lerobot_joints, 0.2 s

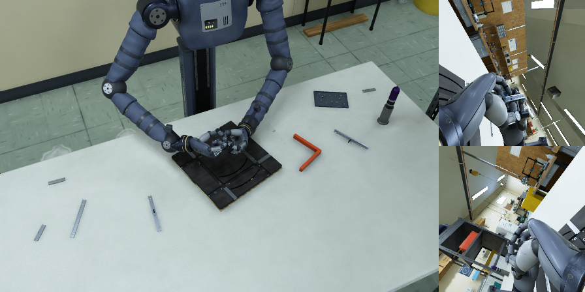R joints 9 41 -39 89 2 39 137, 490 -120 189, 0 95 30, 100 0 0, 0, tips 18 36 106, 19 58 107, 7 44 67, -10 42 59, -21 40 54. L joints 23 10 -64 70 36 38 94, 494 -132 171, 4 -90 43, -100 -6 -2, 11, tips 18 -29 106, 18 -65 107, 6 -43 70, -10 -39 60, -21 -39 55. Torso joints 736. Base. Camera 1434 -554 1369, -59 25 -77, 40 92 0
{"right_j1.pos": 8.8, "right_j2.pos": 40.8, "right_j3.pos": -38.9, "right_j4.pos": 88.9, "right_j5.pos": 2.5, "right_j6.pos": 38.6, "right_j7.pos": 136.6, "right_grip.pos": 0, "right_thumb_x.pos": 18.2, "right_thumb_y.pos": 35.7, "right_thumb_z.pos": 106.2, "right_index_x.pos": 18.7, "right_index_y.pos": 58.1, "right_index_z.pos": 107.1, "right_middle_x.pos": 6.6, "right_middle_y.pos": 43.9, "right_middle_z.pos": 66.5, "right_ring_x.pos": -10.4, "right_ring_y.pos": 41.6, "right_ring_z.pos": 59.2, "right_little_x.pos": -21.3, "right_little_y.pos": 40.3, "right_little_z.pos": 53.6, "left_j1.pos": 22.5, "left_j2.pos": 9.6, "left_j3.pos": -64.1, "left_j4.pos": 70.3, "left_j5.pos": 36.3, "left_j6.pos": 38.1, "left_j7.pos": 94.0, "left_grip.pos": 11, "left_thumb_x.pos": 17.6, "left_thumb_y.pos": -28.6, "left_thumb_z.pos": 105.8, "left_index_x.pos": 17.6, "left_index_y.pos": -64.8, "left_index_z.pos": 106.9, "left_middle_x.pos": 6.3, "left_middle_y.pos": -43.4, "left_middle_z.pos": 69.5, "left_ring_x.pos": -9.9, "left_ring_y.pos": -39.0, "left_ring_z.pos": 60.3, "left_little_x.pos": -21.3, "left_little_y.pos": -38.6, "left_little_z.pos": 54.6, "t1.pos": 735.8, "forward.pos": 0.0, "left.pos": 0.0, "turn_left.pos": 0.0}

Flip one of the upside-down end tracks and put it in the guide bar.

{"right_j1.pos": 8.9, "right_j2.pos": 40.8, "right_j3.pos": -38.9, "right_j4.pos": 88.9, "right_j5.pos": 2.5, "right_j6.pos": 38.6, "right_j7.pos": 136.6, "right_grip.pos": 1, "right_thumb_x.pos": 18.8, "right_thumb_y.pos": 38.8, "right_thumb_z.pos": 104.1, "right_index_x.pos": 19.3, "right_index_y.pos": 54.8, "right_index_z.pos": 105.5, "right_middle_x.pos": 6.6, "right_middle_y.pos": 43.9, "right_middle_z.pos": 66.7, "right_ring_x.pos": -10.5, "right_ring_y.pos": 42.1, "right_ring_z.pos": 58.6, "right_little_x.pos": -21.3, "right_little_y.pos": 40.4, "right_little_z.pos": 53.3, "left_j1.pos": 22.5, "left_j2.pos": 9.8, "left_j3.pos": -64.2, "left_j4.pos": 70.2, "left_j5.pos": 36.3, "left_j6.pos": 38.3, "left_j7.pos": 94.3, "left_grip.pos": 11, "left_thumb_x.pos": 17.5, "left_thumb_y.pos": -28.4, "left_thumb_z.pos": 105.9, "left_index_x.pos": 17.5, "left_index_y.pos": -64.9, "left_index_z.pos": 106.9, "left_middle_x.pos": 6.3, "left_middle_y.pos": -43.5, "left_middle_z.pos": 70.0, "left_ring_x.pos": -9.9, "left_ring_y.pos": -39.7, "left_ring_z.pos": 61.5, "left_little_x.pos": -21.0, "left_little_y.pos": -38.4, "left_little_z.pos": 54.8, "t1.pos": 735.8, "forward.pos": 0.0, "left.pos": 0.0, "turn_left.pos": 0.0}
